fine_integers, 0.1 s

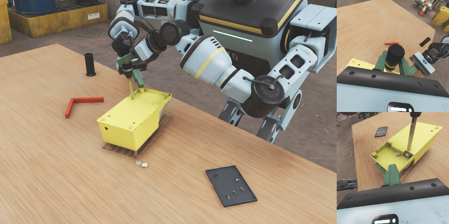R 454 -191 127, 29 83 -49, 95 -32 2, 0. L 553 -151 265, 32 -79 -52, -90 -43 9, 32. Base. Camera 1160 668 656, -61 -61 -51, -71 70 0
45440,-19102,12749,-18631,-13481,-11123,0,55256,-15094,26490,19902,-11903,10438,3240,0,0,0

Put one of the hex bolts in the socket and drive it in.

45389,-19160,11281,-18845,-13555,-10724,0,55834,-14935,26276,19784,-11590,10265,2258,2,7,1
